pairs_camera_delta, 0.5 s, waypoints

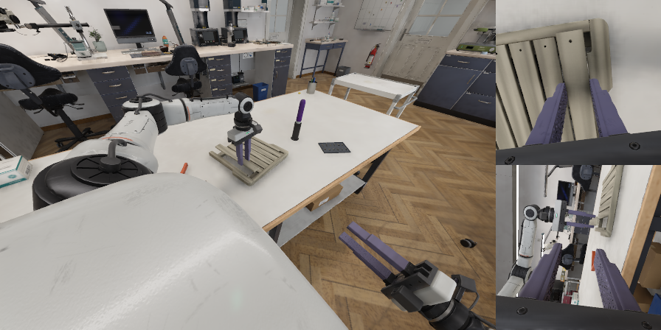R 264 178 430, -58 -55 61, 0 74 67, 46. L -18 -23 747, 0 74 67, -68 49 -54, 33. Base. Head 55 42. Camera 1320, 0 -74 -67

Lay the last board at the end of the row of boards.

R: rotation rx=+0.1 ry=+0.0 rz=+0.1 | L: position x=-3 y=-2 z=+4 rotation rx=+0.1 ry=-0.1 rz=+0.0 grip=-6 | base forward=+0 left=+0 turn_left=+0.0
